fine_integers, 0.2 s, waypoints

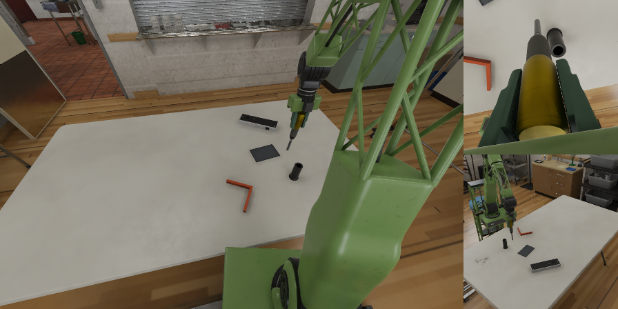R 616 -61 269, -12 -1 -99, 20 -98 -1, 34. Base. Head 2 48. Camera 19 197 747, 67 2 -74, 3 -100 0
61629,-6150,26942,-31184,-3193,1885,3449,0,0,0,336,8360

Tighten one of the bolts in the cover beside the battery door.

70161,-1015,25614,-31267,-1667,1823,2564,8,-12,1,341,8361
